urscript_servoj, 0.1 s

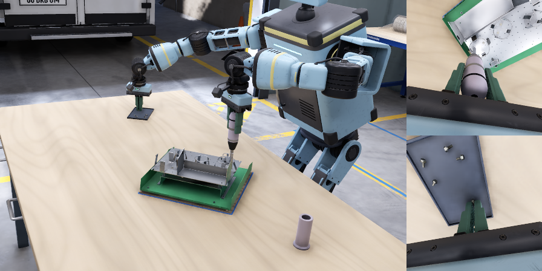R joints 92 56 -100 41 -81 66 -70, 502 -629 776, -4 -5 -100, 82 -57 0, 4. L joints 119 43 -96 105 96 -88 62, 480 201 994, -2 0 -100, 1 -100 0, 36. Torso joints 447. Base. Camera 1226 1378 1546, -44 -81 -39, -89 45 6
servoj([1.6110, 0.9708, -1.7438, 0.7107, -1.4057, 1.1526, -1.2234]) # right
rq_move(246) # right
servoj([2.0779, 0.7505, -1.6786, 1.8350, 1.6736, -1.5362, 1.0841]) # left
rq_move(172) # left
set_torso([0.447])
set_base([0.000, 0.000, 0.0000])

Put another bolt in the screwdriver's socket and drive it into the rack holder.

servoj([1.6116, 0.9645, -1.7442, 0.7089, -1.4069, 1.1545, -1.2193]) # right
rq_move(239) # right
servoj([2.0797, 0.7506, -1.6773, 1.8349, 1.6756, -1.5382, 1.0841]) # left
rq_move(255) # left
